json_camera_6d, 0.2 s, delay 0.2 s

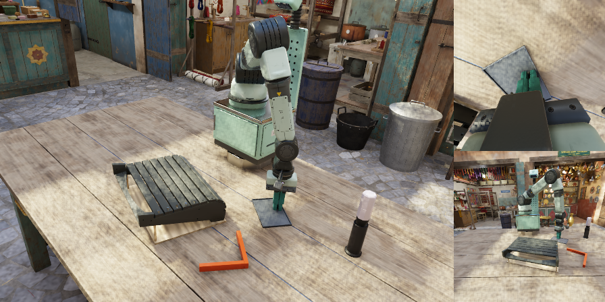R 171 184 1165, -5 89 46, 99 10 -7, 6. Camera 713, 5 -88 -47
{"arm": {"position": [0.171, 0.184, 1.165], "rotation": [0.110, -0.454, 0.884, 0.993, 0.097, -0.073], "gripper": 0.006}}

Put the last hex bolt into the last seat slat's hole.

{"arm": {"position": [0.168, 0.173, 1.161], "rotation": [0.339, -0.419, 0.843, 0.939, 0.202, -0.277], "gripper": 0.003}}
